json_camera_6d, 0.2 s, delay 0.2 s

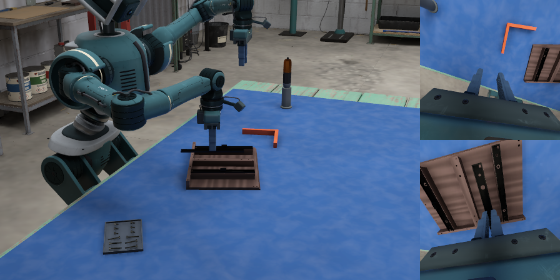R 8 18 1722, 1 93 36, -2 36 -93, 7. L 119 -285 2052, 2 93 37, -25 36 -90, 32. Base. Camera 747, -1 -93 -37
{"right": {"position": [0.008, 0.018, 1.722], "rotation": [1.000, -0.007, -0.023, -0.019, 0.365, -0.931], "gripper": 0.007}, "left": {"position": [0.119, -0.285, 2.052], "rotation": [0.969, 0.075, -0.236, -0.247, 0.364, -0.898], "gripper": 0.032}, "base": [0.000, 0.000, 0.000]}

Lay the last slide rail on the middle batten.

{"right": {"position": [0.040, 0.004, 1.769], "rotation": [0.999, -0.001, -0.047, -0.043, 0.369, -0.928], "gripper": 0.000}, "left": {"position": [0.119, -0.285, 2.053], "rotation": [0.969, 0.076, -0.234, -0.246, 0.365, -0.898], "gripper": 0.032}, "base": [0.000, 0.000, 0.000]}
